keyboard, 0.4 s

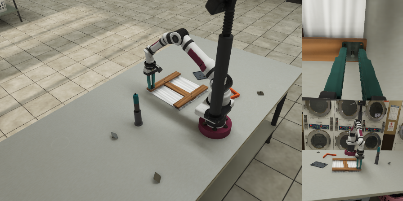R -43 932 1318, 0 100 -1, -78 -1 -63, 20. Camera 975, -3 62 78, 100 5 0

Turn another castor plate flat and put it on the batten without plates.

> a4 r19 s3 e1
